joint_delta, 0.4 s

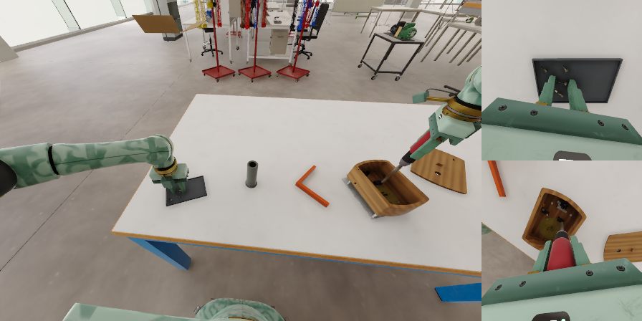R joints 85 56 -56 67 123 -133 -4, 562 -477 969, 1 1 -100, 86 -50 0, 35. L joints 85 52 -99 101 101 -85 -94, 480 275 776, 0 0 -100, 17 -99 0, 26. Torso joints 266. Base. Head 6 48. Camera 175 8 1300, 67 6 -74, 10 -100 0

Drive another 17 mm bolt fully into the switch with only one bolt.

R496500502500496506496489 L511504500508512489533497
